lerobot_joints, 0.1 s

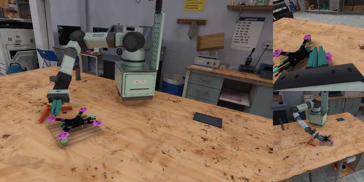R joints 34 90 54 108 -133 -13 -153, 431 247 842, 9 92 -39, 100 -9 0, 6. Camera 286 953 1220, -29 -88 -37, -96 29 7
{"j1.pos": 33.9, "j2.pos": 90.2, "j3.pos": 54.1, "j4.pos": 107.7, "j5.pos": -133.3, "j6.pos": -12.7, "j7.pos": -152.8, "grip.pos": 6}

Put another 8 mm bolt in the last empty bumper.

{"j1.pos": 33.2, "j2.pos": 90.1, "j3.pos": 53.7, "j4.pos": 106.6, "j5.pos": -133.2, "j6.pos": -13.5, "j7.pos": -152.4, "grip.pos": 0}
